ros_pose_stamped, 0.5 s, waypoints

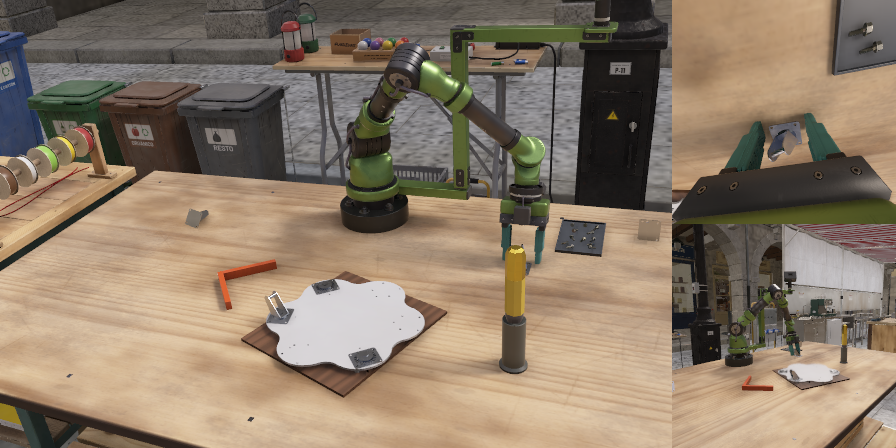R 132 384 16, 24 0 -97, -1 100 0, 56. Camera 1436 589 783, -80 -39 -45, -39 92 -10
pose: {position: {x: 0.1318, y: 0.3841, z: 0.0160}, orientation: {x: -0.005, y: 0.992, z: 0.002, w: 0.122}}
gripper: {position: 0.0562}

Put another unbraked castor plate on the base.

pose: {position: {x: 0.1379, y: 0.3834, z: 0.0203}, orientation: {x: -0.069, y: 0.994, z: 0.004, w: 0.087}}
